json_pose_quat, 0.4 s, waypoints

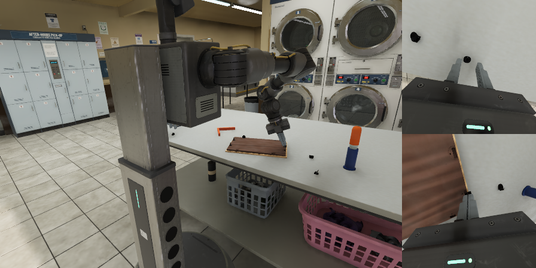R 548 -274 57, 13 -35 -93, 32 -87 38, 0. L 419 457 62, 14 1 -99, 6 -100 0, 34. Base. Camera -520 -654 492, 70 63 -32, 66 -75 -5
{"right": {"position": [0.548, -0.274, 0.057], "rotation": [0.188, 0.966, 0.174, 0.033], "gripper": 0.000}, "left": {"position": [0.419, 0.457, 0.062], "rotation": [0.001, -0.997, -0.031, -0.069], "gripper": 0.034}, "base": [0.000, 0.000, 0.000]}

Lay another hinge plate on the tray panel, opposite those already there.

{"right": {"position": [0.547, -0.275, 0.040]}, "left": {"rotation": [0.001, -0.997, -0.030, -0.069]}}
